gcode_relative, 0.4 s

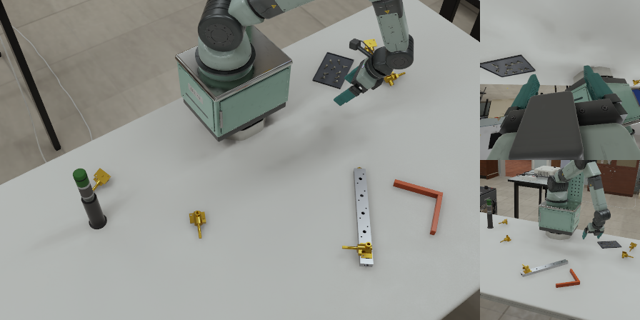R 179 270 112, -46 -28 -84, 51 -86 1, 90. Camera 962 -648 1276, -50 35 -79, 57 82 0

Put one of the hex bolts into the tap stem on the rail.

G91 G1 X-72.7 Y60.5 Z-11.9 A-0.6 B1.7 C-19.9 S90.4
